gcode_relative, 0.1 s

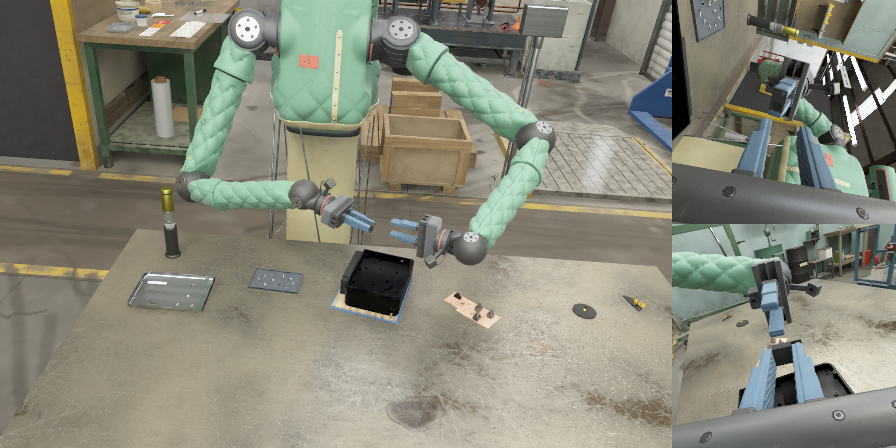R 649 173 218, 42 89 -17, 90 -43 1, 18. L 674 246 230, -42 -91 -4, 0 -4 100, 27. Base. Camera 2036 101 1041, -86 -1 -51, -4 100 5

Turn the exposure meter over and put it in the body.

T1 G91 G1 X9.5 Y8.9 Z-9.0 A-7.4 B2.7 C0.1 S0.0
T2 G91 G1 X2.2 Y21.7 Z-3.5 A2.8 B-0.4 C0.1 S31.4
